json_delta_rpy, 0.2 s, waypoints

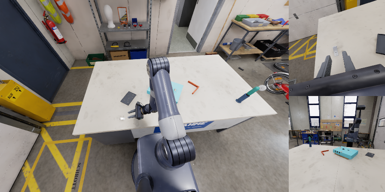R 369 234 60, 4 87 -50, 100 -3 3, 32. Base. Head -6 54. Camera 14 146 801, 58 -6 -81, -10 -99 0

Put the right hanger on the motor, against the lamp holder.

{"arm": {"position": {"x": -5.3, "y": 17.9, "z": -17.9}, "rotation": {"roll": 2.1, "pitch": 1.7, "yaw": 0.1}}, "base": {"forward": 0.0, "left": -0.2, "turn_left": 0.0}}
